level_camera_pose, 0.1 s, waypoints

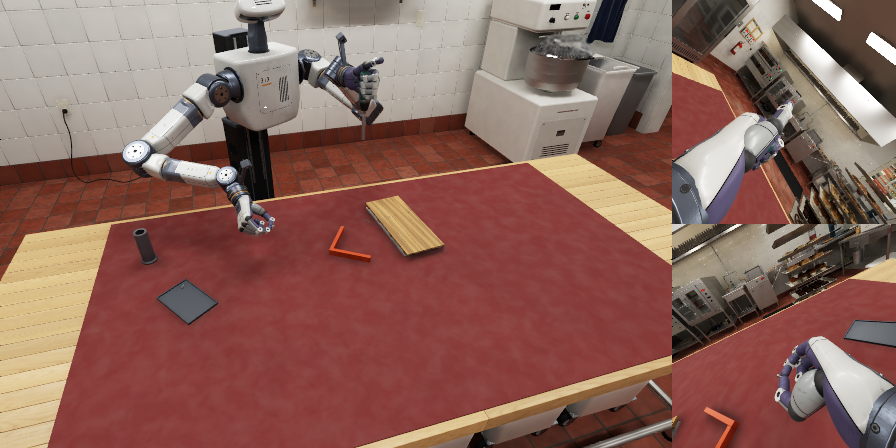R -186 719 948, 84 50 -22, -24 -2 -97, 0, tips 18 40 105, 19 53 107, 6 45 63, -10 43 56, -22 42 51. L 67 340 1093, -21 -4 -98, -98 5 21, 0, tips 66 -95 79, 22 -45 77, 5 -42 76, -11 -40 75, -29 -46 77. Base. Camera 833, 0 59 81, 100 0 0
R453680487584550478476498403000t500500500i500500500m500500500r500500500l500500500 L517585523479496402402505521000t500500500i500500500m500500500r500500500l500500500 B500500500

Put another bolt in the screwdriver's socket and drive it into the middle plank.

R456679489588546484483498401000t501503498i501496498l501499501 L517585523480497402402505520000t498499500i500499496m500499497r500499497l500500499 B500499500
